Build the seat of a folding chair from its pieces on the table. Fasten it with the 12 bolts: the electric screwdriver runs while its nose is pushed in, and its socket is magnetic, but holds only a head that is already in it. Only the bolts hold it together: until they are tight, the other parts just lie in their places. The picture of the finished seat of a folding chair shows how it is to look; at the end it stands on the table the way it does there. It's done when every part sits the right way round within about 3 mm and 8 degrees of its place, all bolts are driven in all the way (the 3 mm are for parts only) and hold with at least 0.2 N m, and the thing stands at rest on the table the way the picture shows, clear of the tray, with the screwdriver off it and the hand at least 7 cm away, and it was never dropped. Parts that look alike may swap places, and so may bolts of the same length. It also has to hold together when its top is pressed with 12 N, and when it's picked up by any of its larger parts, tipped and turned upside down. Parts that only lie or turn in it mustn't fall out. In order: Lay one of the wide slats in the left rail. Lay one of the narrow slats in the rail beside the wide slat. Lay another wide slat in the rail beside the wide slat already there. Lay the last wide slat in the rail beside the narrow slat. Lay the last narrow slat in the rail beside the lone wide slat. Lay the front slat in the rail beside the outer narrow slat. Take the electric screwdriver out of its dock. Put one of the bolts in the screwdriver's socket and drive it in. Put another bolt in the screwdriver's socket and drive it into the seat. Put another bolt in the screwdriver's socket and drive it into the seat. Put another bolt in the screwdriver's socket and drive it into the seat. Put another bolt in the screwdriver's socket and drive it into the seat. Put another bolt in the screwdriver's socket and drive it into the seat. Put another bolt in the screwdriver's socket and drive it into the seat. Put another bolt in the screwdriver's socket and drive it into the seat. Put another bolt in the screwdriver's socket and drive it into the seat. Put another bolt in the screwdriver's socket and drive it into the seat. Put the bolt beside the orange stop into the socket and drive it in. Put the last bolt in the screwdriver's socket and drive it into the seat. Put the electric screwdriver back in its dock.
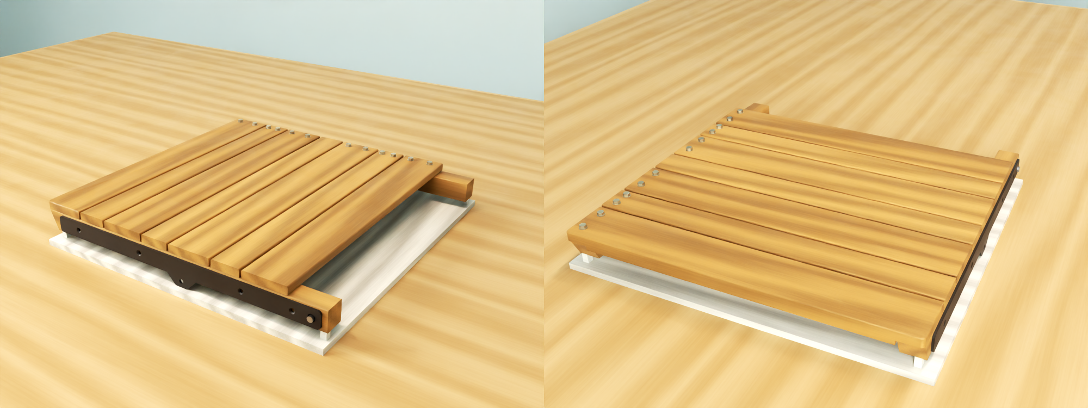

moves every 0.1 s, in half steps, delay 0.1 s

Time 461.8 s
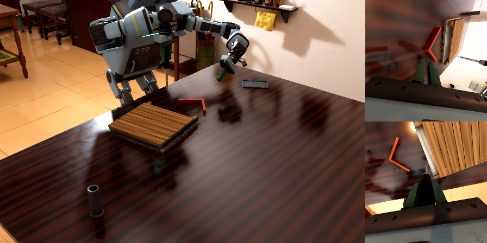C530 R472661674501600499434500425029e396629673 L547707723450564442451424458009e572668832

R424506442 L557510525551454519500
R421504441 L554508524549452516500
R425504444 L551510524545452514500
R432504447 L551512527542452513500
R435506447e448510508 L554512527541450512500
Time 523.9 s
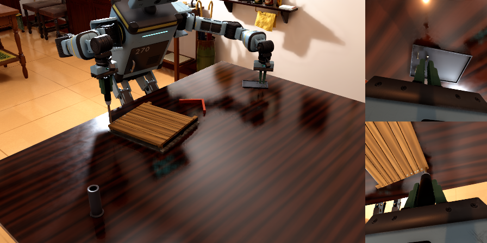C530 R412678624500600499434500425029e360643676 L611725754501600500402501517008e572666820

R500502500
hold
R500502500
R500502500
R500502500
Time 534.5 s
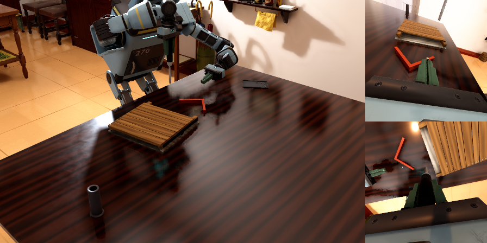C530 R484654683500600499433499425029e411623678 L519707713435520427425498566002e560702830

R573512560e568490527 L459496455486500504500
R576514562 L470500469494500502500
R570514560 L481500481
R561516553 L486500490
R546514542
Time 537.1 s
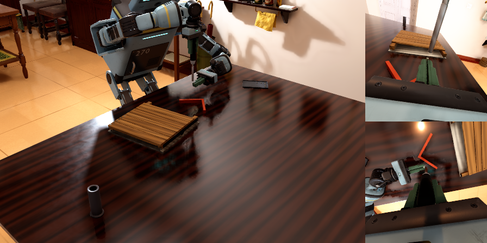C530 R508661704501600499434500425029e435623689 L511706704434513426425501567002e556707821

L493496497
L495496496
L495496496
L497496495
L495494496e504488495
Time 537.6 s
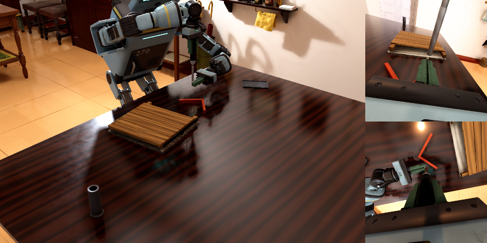C530 R508661704501600499434500425029e435623689 L509705703434513426425501567002e556706820

L496492498
L497492499
L497496499
L497494499
L498494501
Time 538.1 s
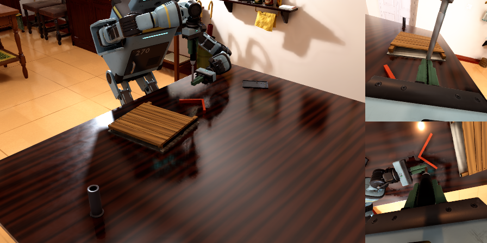C530 R508661704501600499434500425029e435623688 L508704703434514426425501567002e557704819

L500492500
L500490500
L500486500
L499482498
L499484498
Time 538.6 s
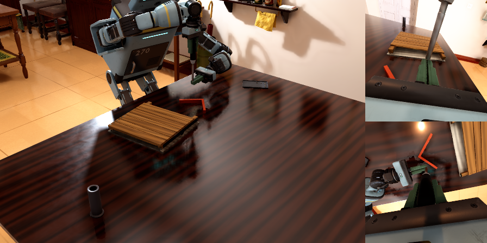C530 R508660704501600499434500425029e435622689 L508702703434514426425501567002e558703819

hold
L500492500
hold
L500498500
L500500500
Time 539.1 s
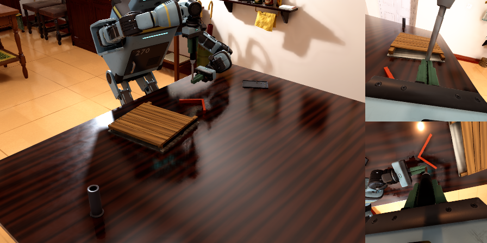C530 R508660704501600498434499425029e435622689 L508701703434514426425501567002e559702819

hold
hold
hold
hold
hold
hold
L500498500
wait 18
L500498500500500500515
L500498500500500500507
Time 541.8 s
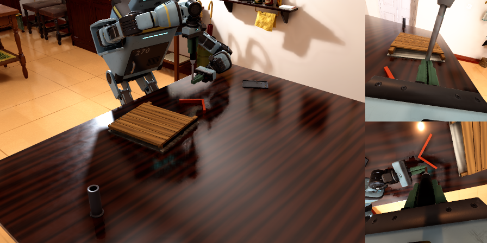C530 R508660704501600498434499425029e435622689 L508702703434514426425501567004e558703819

hold
L498502501500500500494
L500502500500500500497
R501500502 L502502503
R501498502 L507502507
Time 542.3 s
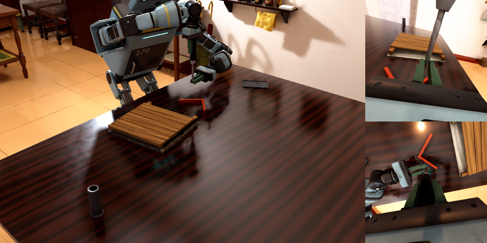C530 R508661704501600499434500425029e435623689 L508701703434514426426501567011e558702819

R500496500 L519502519503498501500
R496494498 L533502529508498497500
R483492489 L550506537516498495500
R471492481 L563508542521498491500
R463494476 L566506546527498490504
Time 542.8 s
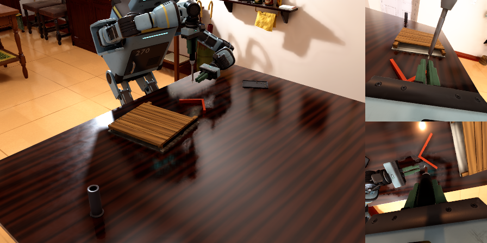C530 R506660703501600499434500425029e432622687 L518702711436524427424497565005e563696827

R450498463 L568508546533496488500
R437498455 L572508544532496486500
R430498455 L575508542532496486500
R424498456 L578510542532494486500
R418500455 L579510544532492486500
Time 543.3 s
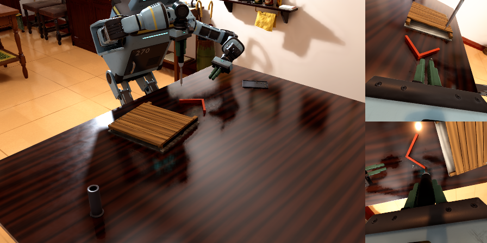C530 R491660693501600499433500425029e420623680 L536704722442549435421488560009e568685834

R416504452 L577512545532492486500
R418508448e416512481 L573514546531494485500
R422508450 L574516545531492485500
R425504458 L578514547532490484500
R423504459 L577514545532490484500e507468503
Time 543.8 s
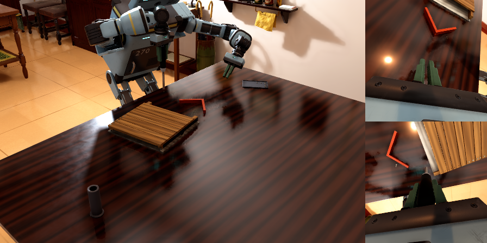C530 R467662679501600499434500425029e393628673 L559708736457575450414482548009e571674838

R419508457 L573514546530490483500
R419514452 L572516544528490484500
R422516450 L572518544528490484500
R424516449e429520508 L573516546527490483500
R423514452 L575514549527488480500
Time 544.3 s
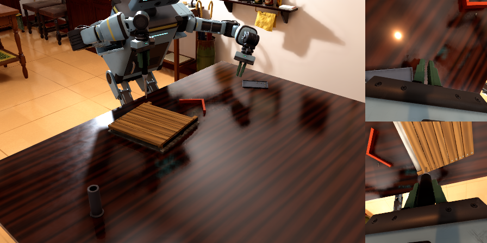C530 R448665667501600499434500425029e377634673 L577712747471590467408484536009e572670838

R431516457 L577516548527488480500
R443522461 L573516543527488480500
R464526474 L573518543527488480500
R481528486 L574520545525488479500
R492522495 L561524539520490482500
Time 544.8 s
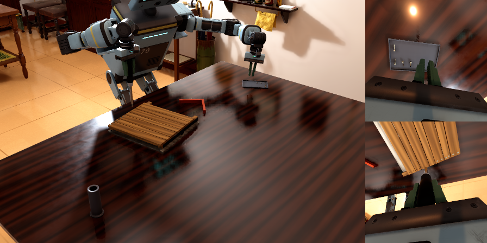C530 R433673657501600499434500425029e362640675 L599717761493599492402495521009e573667836

R498512501 L545528528516492487500
L528532518511496491500
R501500502 L515534509
L505526504502498499500
L501514502
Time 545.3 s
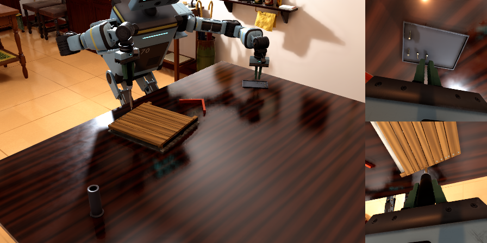C530 R432674657500600499434500425029e361641675 L607724765500600499402500517009e573668835

L500506500
hold
hold
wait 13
R502502499
R502506496
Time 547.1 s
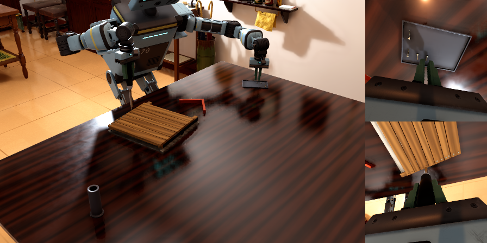C530 R433674657500600499434500425029e361641675 L607725765500600500401500517009e573669834

R502510496
R502512496
R501510497
R501506497
R500502500
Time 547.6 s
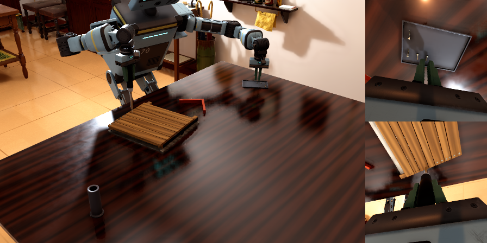C530 R433677656500600499434500425029e361642675 L607725765500600500401500517009e573669834

hold
R500500500
R500502500
hold
R500500500
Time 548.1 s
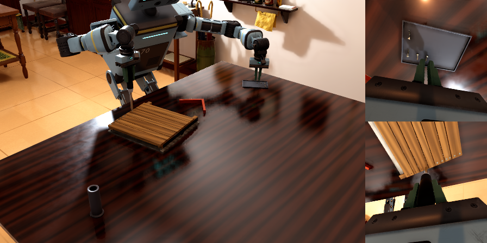C530 R433678656500600499434500425029e361643675 L607725765500600500401500517009e573669834

R500502500
hold
R500502500
hold
R501502502
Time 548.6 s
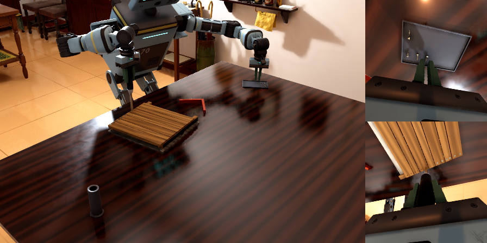C530 R433679656500600499434500425029e361643675 L607725765500600500401500517009e573669834

hold
R500502500
hold
R500504500
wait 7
Re522592483
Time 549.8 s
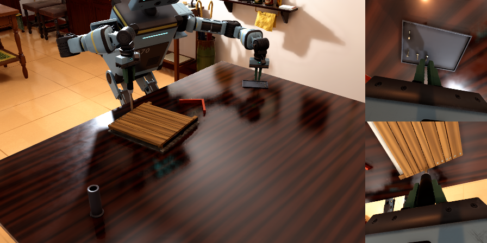C530 R433679656500600499434499425029e361643675 L606725766500600500401500517009e573669834

R500504500
R497502499
R499508498
R500510500
hold
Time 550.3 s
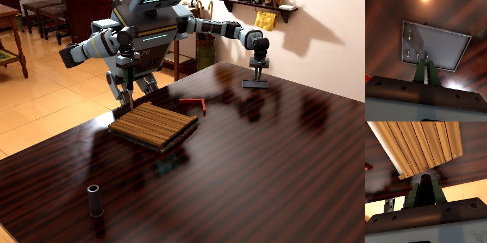C530 R433680656500600499433499425029e364654673 L607725765500600500401500517009e573670835

hold
hold
hold
hold
R500508500e502516499
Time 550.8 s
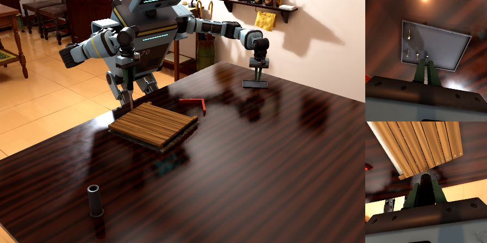C530 R433680656500600499433499425029e364654673 L606725766500600500401500517009e573670835

R500510500
hold
hold
R500510500
L500500500
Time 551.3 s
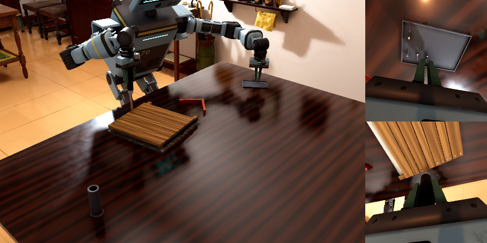C530 R433680656500600499433499425029e365656673 L606725766500600500401500517009e573670834

hold
R500510500
hold
R500512500
hold
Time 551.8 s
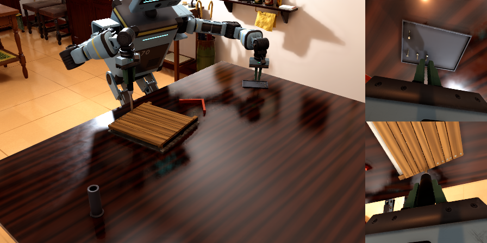C530 R433681656501600498433499425029e364656673 L606725766500600500401500517009e573670835

hold
hold
hold
hold
hold
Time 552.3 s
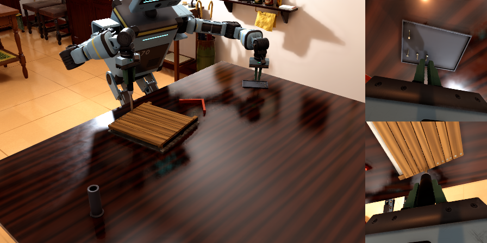C530 R433681656501600498433499425029e364656673 L606725766500600500401500517009e573670835

R502512499
hold
L499506498
L499512498502498499500
L502514499
